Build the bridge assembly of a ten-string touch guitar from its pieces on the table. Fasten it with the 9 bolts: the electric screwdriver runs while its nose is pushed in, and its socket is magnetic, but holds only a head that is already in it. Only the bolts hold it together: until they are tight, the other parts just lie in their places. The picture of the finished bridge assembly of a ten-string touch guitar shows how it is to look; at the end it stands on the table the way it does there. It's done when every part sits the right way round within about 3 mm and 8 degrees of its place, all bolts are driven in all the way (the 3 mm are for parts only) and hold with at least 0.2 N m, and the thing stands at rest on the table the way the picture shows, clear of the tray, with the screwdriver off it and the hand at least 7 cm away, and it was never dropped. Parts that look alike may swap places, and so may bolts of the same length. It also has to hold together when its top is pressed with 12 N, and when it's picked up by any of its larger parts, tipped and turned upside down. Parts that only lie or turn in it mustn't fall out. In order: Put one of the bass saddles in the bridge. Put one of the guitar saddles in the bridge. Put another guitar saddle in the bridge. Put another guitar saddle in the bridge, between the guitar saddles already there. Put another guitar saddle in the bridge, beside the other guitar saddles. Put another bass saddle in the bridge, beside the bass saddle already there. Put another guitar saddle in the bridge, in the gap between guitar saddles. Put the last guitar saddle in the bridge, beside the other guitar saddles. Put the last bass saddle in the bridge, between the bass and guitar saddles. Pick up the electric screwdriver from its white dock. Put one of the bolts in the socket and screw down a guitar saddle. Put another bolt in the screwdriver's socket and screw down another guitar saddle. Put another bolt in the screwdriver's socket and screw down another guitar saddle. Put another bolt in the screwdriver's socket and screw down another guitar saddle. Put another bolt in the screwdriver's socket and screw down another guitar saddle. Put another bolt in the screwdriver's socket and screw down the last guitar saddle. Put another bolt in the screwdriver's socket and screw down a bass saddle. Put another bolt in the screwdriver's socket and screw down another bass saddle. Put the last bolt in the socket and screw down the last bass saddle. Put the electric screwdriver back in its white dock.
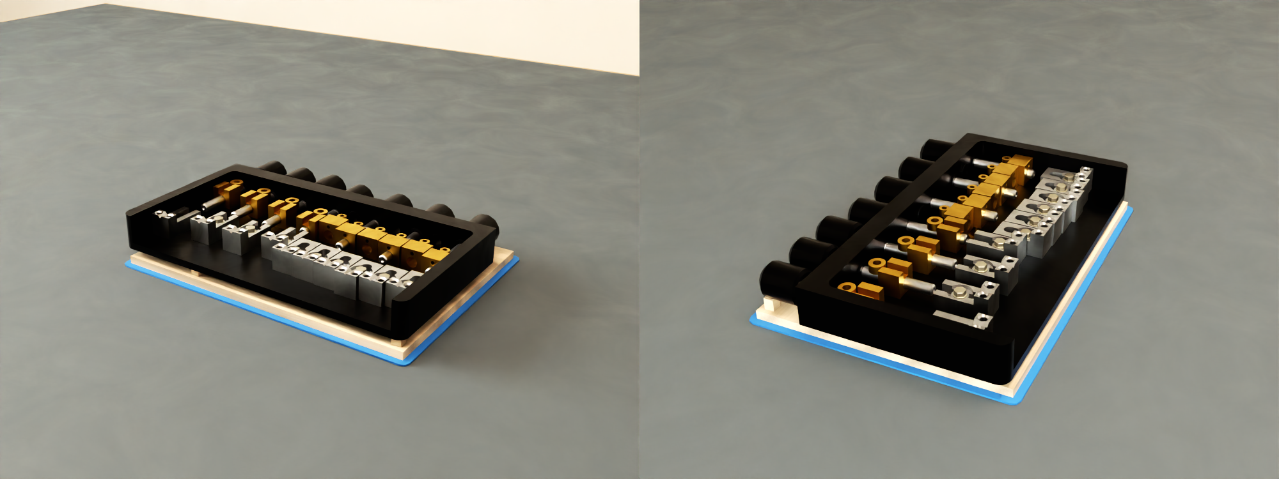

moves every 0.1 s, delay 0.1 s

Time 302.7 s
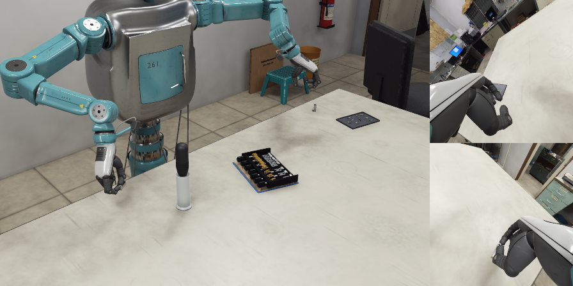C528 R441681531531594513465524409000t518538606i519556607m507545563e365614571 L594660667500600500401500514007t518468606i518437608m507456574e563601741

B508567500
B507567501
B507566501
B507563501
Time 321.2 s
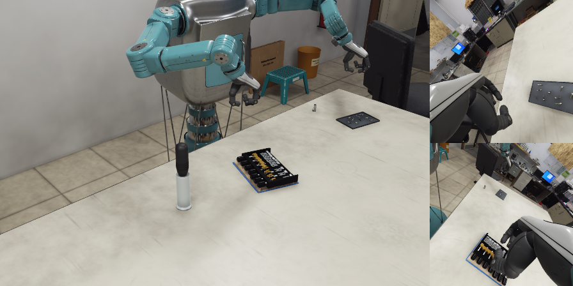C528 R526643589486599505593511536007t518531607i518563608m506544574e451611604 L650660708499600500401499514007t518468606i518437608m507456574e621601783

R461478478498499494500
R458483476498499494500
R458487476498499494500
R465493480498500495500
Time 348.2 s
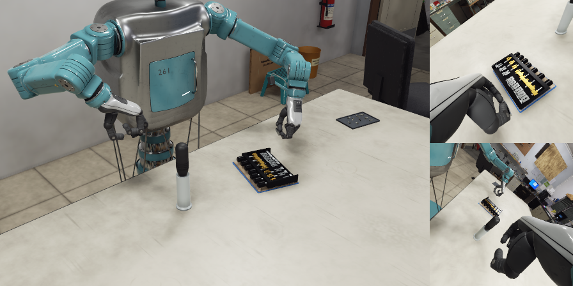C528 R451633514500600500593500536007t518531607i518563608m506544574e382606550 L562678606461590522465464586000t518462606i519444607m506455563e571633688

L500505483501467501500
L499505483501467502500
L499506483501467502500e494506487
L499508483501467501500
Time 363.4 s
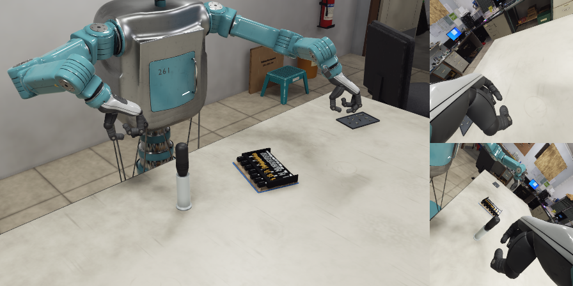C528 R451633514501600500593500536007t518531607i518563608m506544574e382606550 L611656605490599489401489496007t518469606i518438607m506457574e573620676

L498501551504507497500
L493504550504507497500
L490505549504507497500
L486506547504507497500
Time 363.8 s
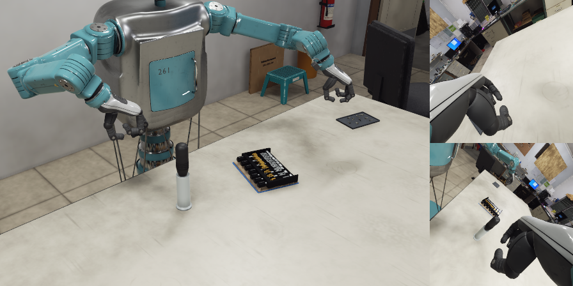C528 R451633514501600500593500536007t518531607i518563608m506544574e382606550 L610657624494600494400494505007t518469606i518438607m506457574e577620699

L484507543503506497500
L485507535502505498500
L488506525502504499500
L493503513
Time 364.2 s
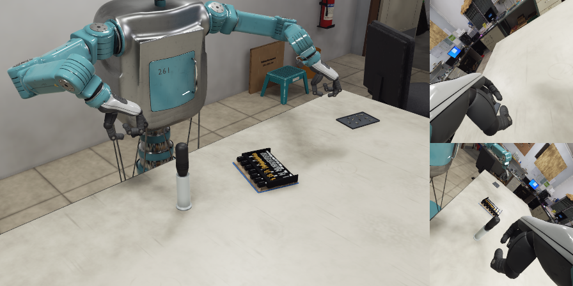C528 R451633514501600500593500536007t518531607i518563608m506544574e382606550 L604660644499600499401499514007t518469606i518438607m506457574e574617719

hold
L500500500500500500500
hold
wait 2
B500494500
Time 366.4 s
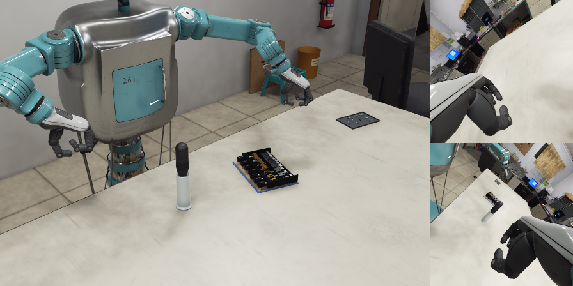C528 R424633493500600500593500536007t518531607i518563608m506544574e355606529 L576660625500600500401500516007t518469606i518438607m506457574e546616702

hold
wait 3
R501500499
R508498494504505501500
R518495488509512503500
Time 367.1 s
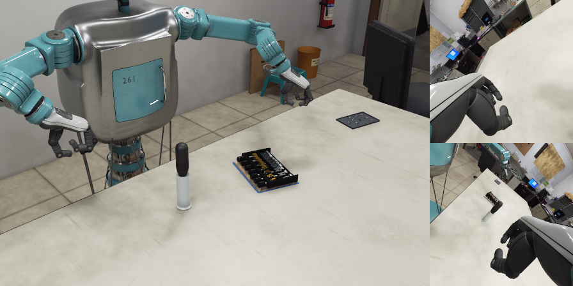C528 R424633493500600500593500536007t518531607i518563608m506544574e355606529 L576660625500600500401500516007t518469606i518438607m506457574e546616702

R528493481514518504500
R535492478517522503500
R539492477518524502500
R540492479518525501500
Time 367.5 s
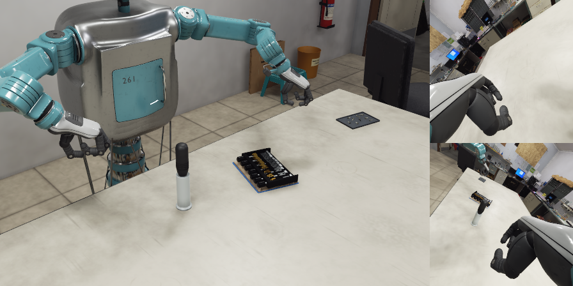C528 R435630486499598519599499513007t518531607i518563608m506544574e371605524 L576660625500600500401500516007t518469606i518438607m506457574e546616702

R541492482518525499500
R541493485518525497500
R541494489518524495500
R542495492518524494500
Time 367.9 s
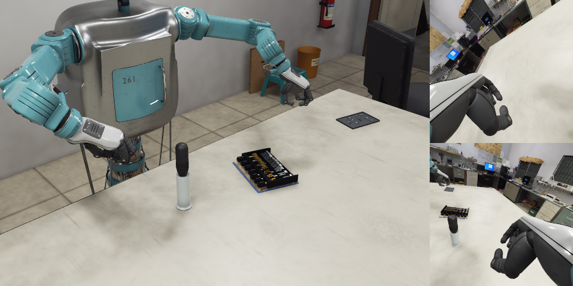C528 R452627479511589544597500477007t518531607i518563608m506544574e391601522 L576660625500600500401500516007t518469606i518438607m506457574e546616701

R541497497517525492500
R540499503516525491500e479524498
R536502510515525489500
R534504517514525487500
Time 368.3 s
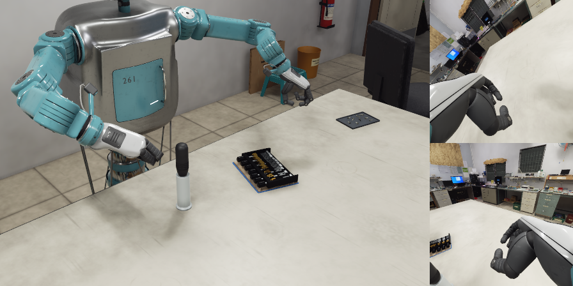C528 R471625478537573557583501444007t518531607i518563608m506544574e394605523 L576660625500600500401500516007t518469606i518438607m506457574e546617702

R529505526513525485500
R523507533512524485500
R514508532510520486500
R506506527507515488500
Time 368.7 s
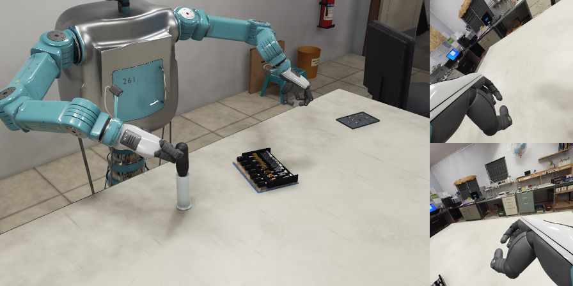C528 R484626488569553549558500419007t518531607i518563608m506544574e378616524 L576660625500600500401500516007t518469606i518438607m506457574e546617702

R502506524505513491500
R502506524505512491500e485510507
R502506525505511491500
R499507524504511491500e493540515
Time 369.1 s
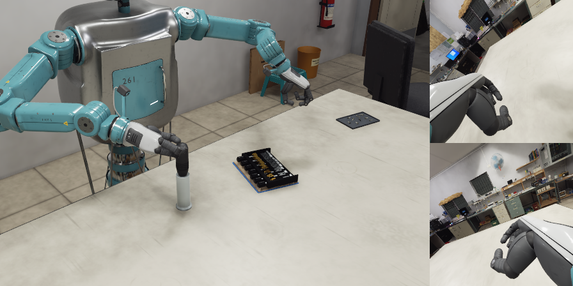C528 R487628498585538537540500408007t518531607i518563608m506544574e368619527 L576660625500600500401500516007t518469606i518438607m506457574e546616702

R497507523503512490500
R497507523503513490500
R495508529502516487500
R491512535502520484500
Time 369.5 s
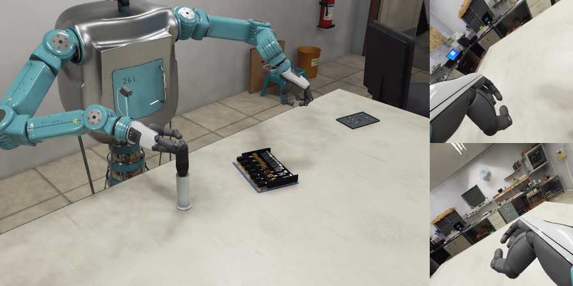C528 R486630508594524524524500403007t518531607i518563608m506544574e366637534 L576660625500600500401500516007t518469606i518438607m506457574e546616702

R488513532502520484500
R489510525501517487500
R494506516501511492500
R498503507
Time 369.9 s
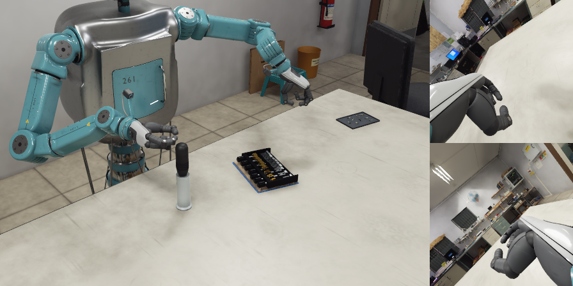C528 R482634520600503498498500400007t518531607i518563608m506544574e370664559 L576660625500600500401500516007t518469606i518438607m506457574e546616702

R501502501500501499500
hold
hold
hold
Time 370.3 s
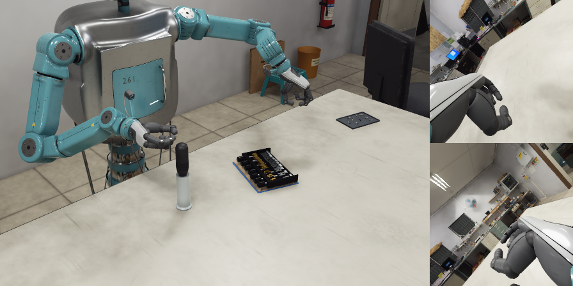C528 R481635522600500494494501400007t518531607i518563608m506544574e372668565 L576660625500600500401500516007t518469606i518438607m506457574e546616702

Rt502501500
Rt520510503i501505500m500502506
Rt539526498i502510499m499509519
Rt545542486i503511498m499524528
Rt531552472i503513498m499536529
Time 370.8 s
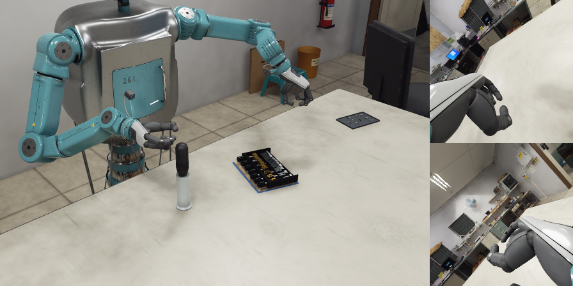C528 R481635522600500494494501400005t528535609i518565607m506544577e372668565 L576660625500600500401500516007t518469606i518438607m506457574e546616702

Rt510543472i503509498
Rt499526482m500518508
Rm500508502
Rt498505497m500504501
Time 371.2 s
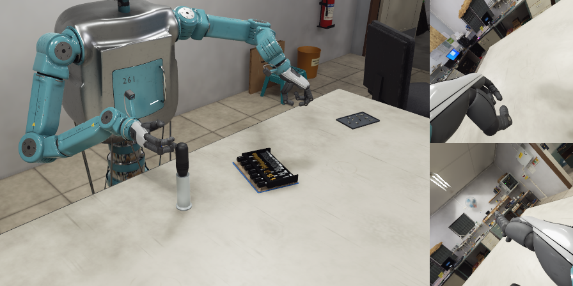C528 R481635522600500494494501400000t567591581i522580605m505580610e372668565 L576660625500600500401500516007t518469606i518438607m506457574e546616702

Rt498501501
Rt498501500
hold
hold
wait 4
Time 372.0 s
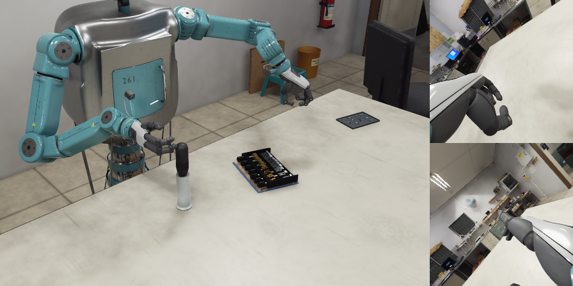C528 R481635522600500494494501400000t564596579i523580605m505584611e372668565 L576660625500600500401500516007t518469606i518438607m506457574e546616702

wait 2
R500500501
R507500509e506502502
R515502519
R524504529
R530508535e532514526
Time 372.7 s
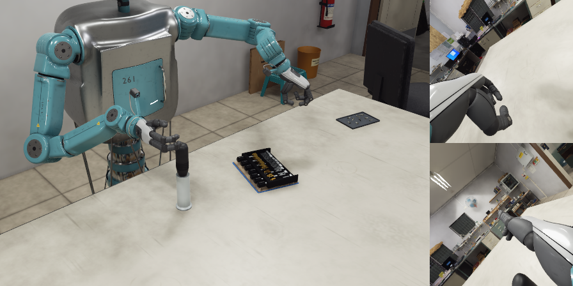C528 R484635526600500494494501400000t564596579i523580605m505584611e375669566 L576660625500600500401500516007t518469606i518438607m506457574e546616702

R524514528
R512519514
R503524504
R500526501e494503513
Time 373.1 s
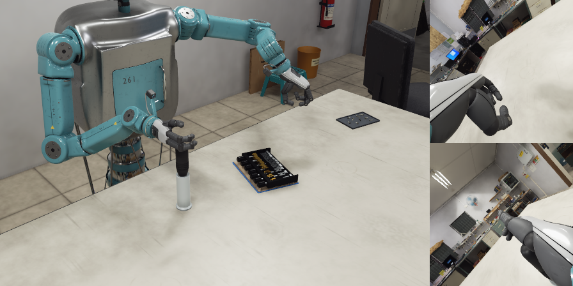C528 R494642537600500494494501400000t564596579i523580605m505584611e384674577 L576660625500600500401500516007t518469606i518438607m506457574e546616702

R500526501
R500526500
R502519499
R504510498
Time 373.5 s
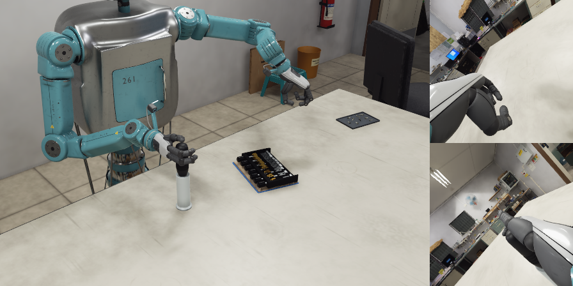C528 R494653537600500494494501400000t564596579i523580605m505584611e382675583 L576660625500600500401500516007t518469606i518438607m506457574e546616702

R505505497
R504502497
R503501498
Rt499500501
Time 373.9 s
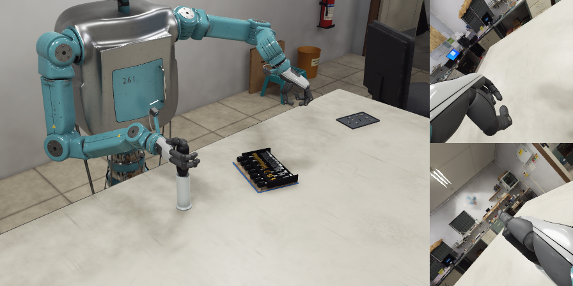C528 R495654536600500494494500400000t565595579i523580605m505584611e383676584 L576660625500600500401500516007t518469606i518438607m506457574e546616702

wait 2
Rt498501500
hold
Rt499501500i500487493m500486492
hold
Ri500487492m500486492
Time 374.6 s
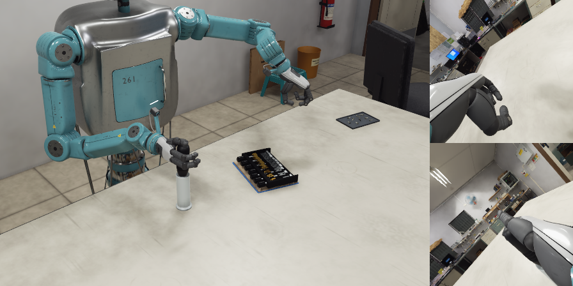C528 R496654536600500494494500400000t565595580i523578603m505581610e384676584 L576660625500600500401500516007t518469606i518438607m506457574e546616702

Ri500490491m500488490
Ri500491491m500489490
Ri500492490m500491489
Ri500500501m500493489
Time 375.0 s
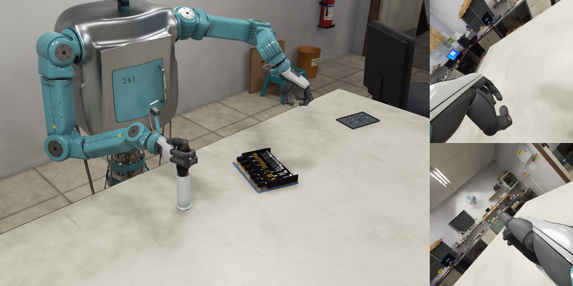C528 R496654536600500494494500400000t566595580i523562592m505563596e384676584 L576660625500600500401500516007t518469606i518438607m506457574e546616702

Rm500494489
Ri499499499m500499499
Rm500499498
Ri500497497m500498497
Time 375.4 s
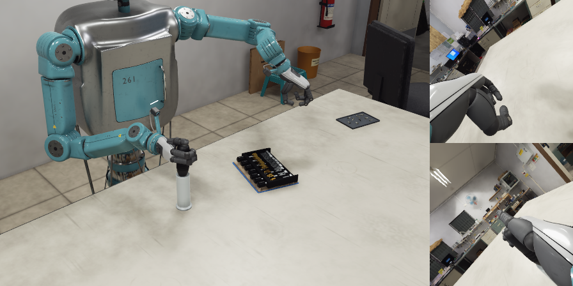C528 R496654536600500494494500400000t566595580i523561592m505557589e384676584 L576660625500600500401500516007t518469606i518438607m506457574e546616702

Ri500497496
Ri500496495m500497495
Ri500496495m500497495
Rm500498497
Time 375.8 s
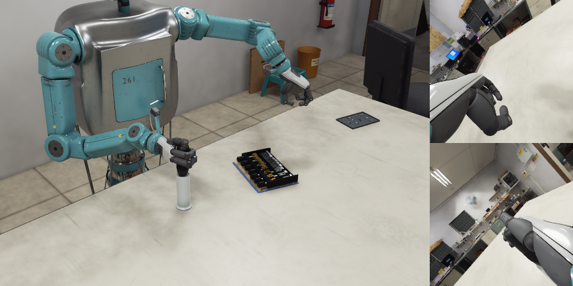C528 R496654536600500494494500400000t566595580i522559590m505557589e384676584 L576660625500600500401500516007t518469606i518438607m506457574e546616702

Rt498498504i500494493m500498496
Rt493489512i498489485m500492491
Rt482479519i498487481m499487484
Rt471475520i499488480m500487481
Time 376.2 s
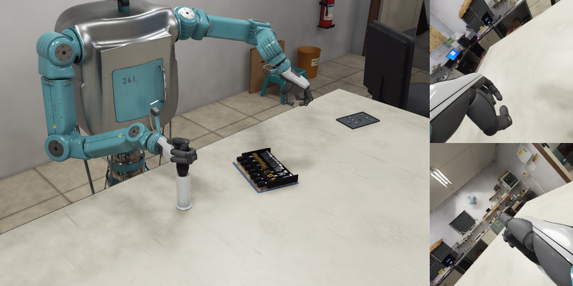C528 R496654536600500494494500400000t566591584i522555587m505554587e384676584 L576660625500600500401500516007t518469606i518438607m506457574e546616702

Rt475484510m500491483
Rt483492504i500497486m500493485
Rt490497499i500499482m501497484
Rt493497499i500500481m501498484
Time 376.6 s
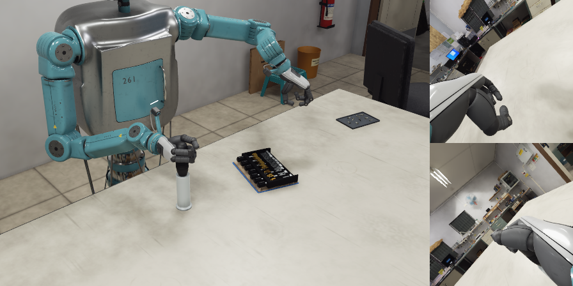C528 R496654535600500494494500400000t538567603i521542579m505541580e384676584 L576660625500600500401500516007t518469606i518438607m506457574e546616702

Ri500502480m501500483
Rt497498498i500504480m501500483
R499502500499501499500i500505479m501501482
R500501498498501497500t498500498i500505480m501502481
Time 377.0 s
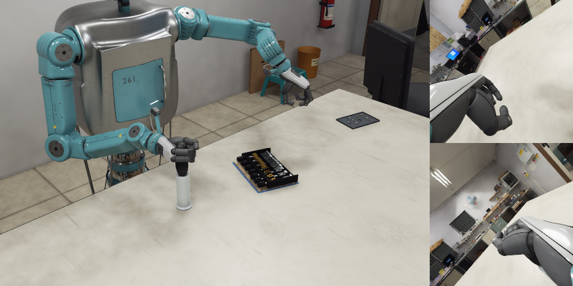C528 R496654535600499494494500400000t534563602i521539577m505539578e384676583 L576660625500600500401500516007t518469606i518438607m506457574e546616702

R502498497497500495500t499500499m501503480e505501508
R502497497496500495500t499500499i500506480m501505479
R503496496496500495500i500506479m501506479
R503496497497500496500t499501500
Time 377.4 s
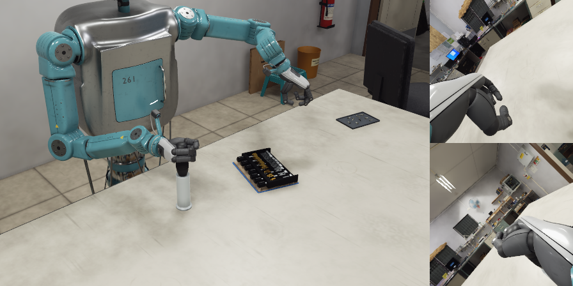C528 R497653534600494494494496400000t534562601i520538576m505536575e386676587 L576660625500600500401500516007t518469606i518438607m506457574e546616702

Ri500507479m502507480
R502498498t500502500m502507479
Rt500503500
Rt500504500i501507479m502508479
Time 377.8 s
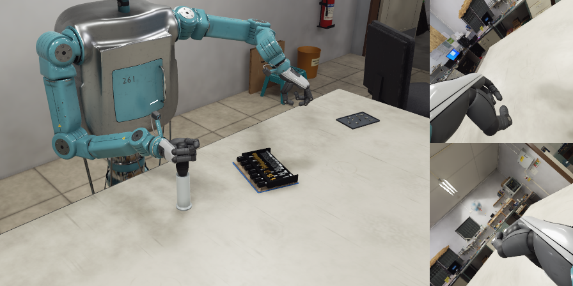C528 R497652534599491493493495400000t535561601i519536575m505535574e388676589 L576660625500600500401500516007t518469606i518438607m506457574e546616702

Ri501507478m502508479
Rm502508478
Rt499505499
Rt499506498i501508478
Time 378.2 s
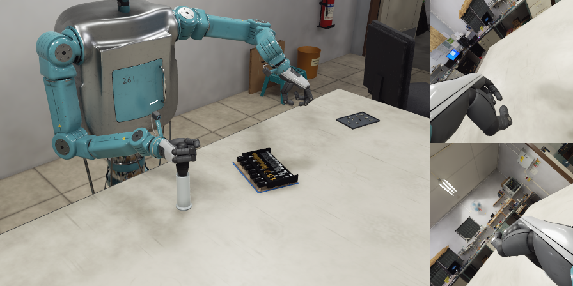C528 R497652534599491493493495400000t536561603i520535574m505534573e388676589 L576660625500600500401500516007t518469606i518438607m506457574e546616702

Rt499507498
Rt499508496
Rt499508495
Rt498509494m502509480
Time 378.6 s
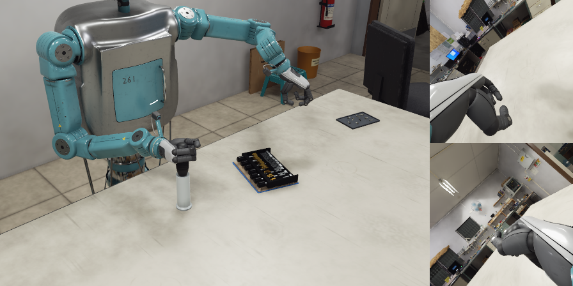C528 R497652533599491493493494400000t537562604i520535574m505533572e388676589 L576660625500600500401500516007t518469606i518438607m506457574e546616702

Rt498509494
hold
hold
Rt498509494
hold
hold
Rt497509494
hold
hold
Rm502509481
Rt497509495
hold
hold
Ri500508478
Rt497510494
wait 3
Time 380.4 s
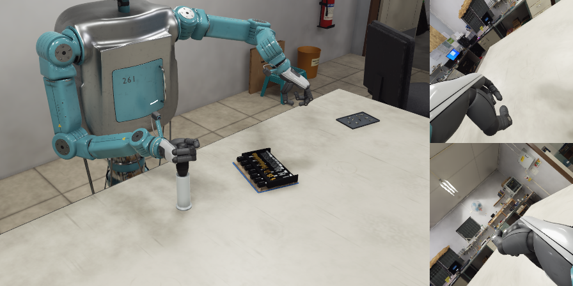C528 R497652533599491494493494400000t537565602i519535573m506533572e388676589 L576660625500600500401500516007t518469606i518438607m506457574e546616702

Ri501508478
Rt496510493
hold
Rm502510482
hold
hold
hold
hold
hold
Rt497509494
hold
hold
hold
hold
hold
Rt497509495
hold
hold
Rm501510483
Ri502508478
hold
hold
hold
hold
Rt497509493
Ri501508478
hold
hold
hold
Rt497508495
hold
hold
Rt497508496
hold
hold
hold
hold
hold
hold
hold
hold
Rt496509495
hold
hold
hold
hold
Rt497509494
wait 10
Rm502510483
hold
hold
hold
hold
hold
Ri502508479
Rm501510483
hold
hold
hold
hold
hold
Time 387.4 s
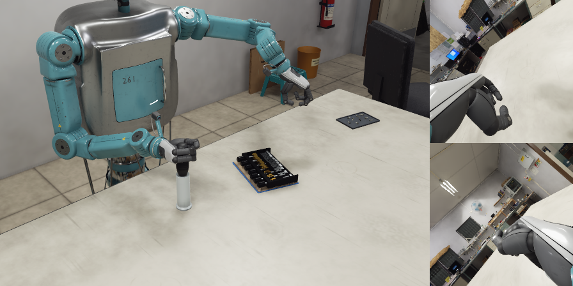C528 R497652533599491494493494400000t537565602i520535573m506533572e388676589 L576660625500600500401500516007t518469606i518438607m506457574e546616702

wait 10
Rt497509494
hold
hold
hold
Ri501508478
hold
hold
R501495501
R500492501
R499486502
R498480502
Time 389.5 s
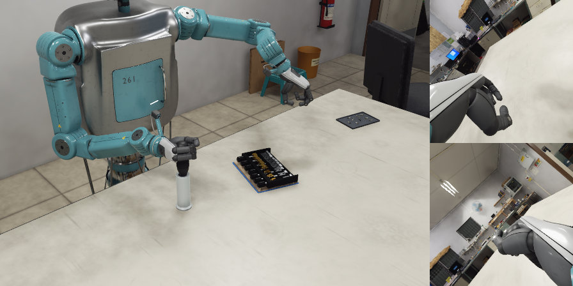C528 R498651534599490494493494400000t537565601i519535573m506534572e388676589 L576660625500600500401500516007t518469606i518438607m506457574e546616702

R498472501499500500500
R499466500e500494473
R500463500
R500461500i501508479
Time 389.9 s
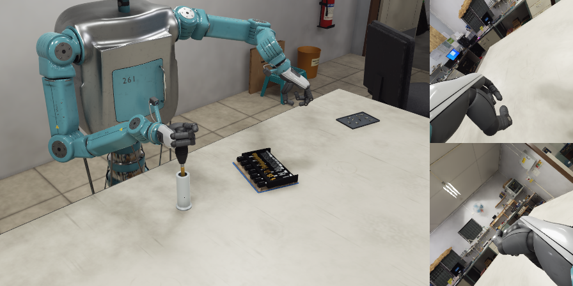C528 R497638534599489494493493400000t537565601i519535573m506534572e388675581 L576660625500600500401500516007t518469606i518438607m506457574e546616702

R500460501e510491473
R500461501
R500467500
R500475500
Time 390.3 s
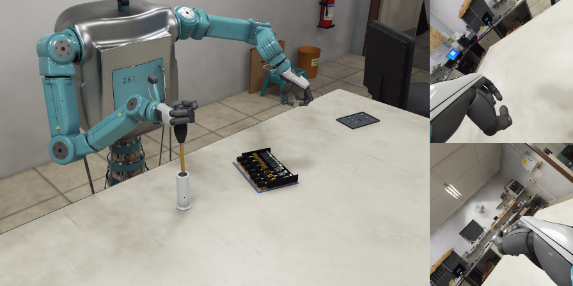C528 R497622534599490494493493400000t537565601i519535573m506534572e392671571 L576660625500600500401500516007t518469606i518438607m506457574e546616702

R500485500500500501500
hold
hold
R499499500
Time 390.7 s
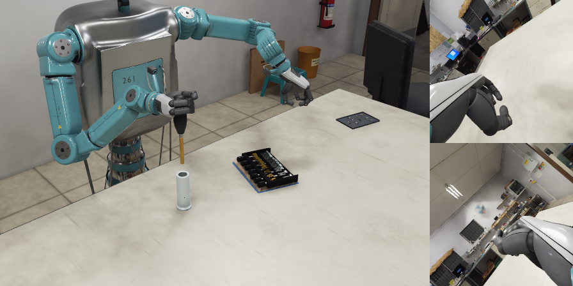C528 R497616534599490494493493400000t537565601i519535573m506534572e395670567 L576660625500600500401500516007t518469606i518438607m506457574e546616702

hold
Ri502508479
hold
B500502500
B501508500
B503517500
Rm500510482 B504527500
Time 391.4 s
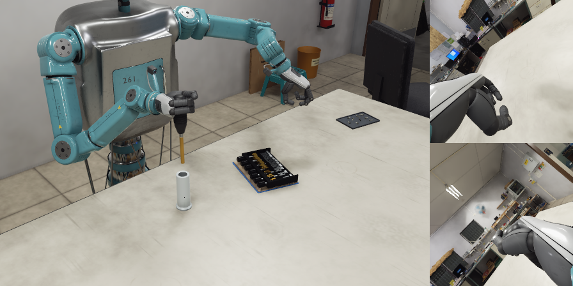C528 R497616535599490494493493400000t537565601i520535573m506534572e396670568 L577660625500600500401500516007t518469606i518438607m506457574e547616702

B505536500
B506543500
B507549501
B508555501
